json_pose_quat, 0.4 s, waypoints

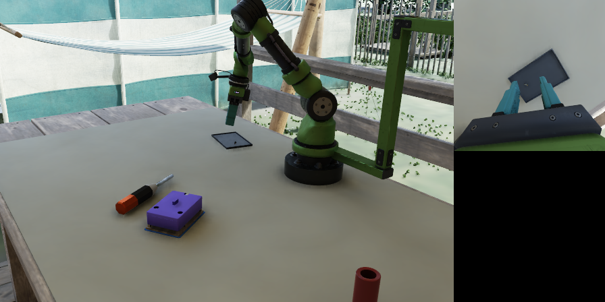R 52 -358 83, 18 -8 -98, -58 -81 -4, 43. Camera 923 906 548, -53 -77 -35, -83 56 1
{"arm": {"position": [0.052, -0.358, 0.083], "rotation": [0.012, 0.947, -0.306, 0.098], "gripper": 0.043}}

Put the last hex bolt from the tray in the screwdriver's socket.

{"arm": {"position": [0.070, -0.349, 0.070], "rotation": [0.005, 0.837, -0.526, 0.147], "gripper": 0.013}}
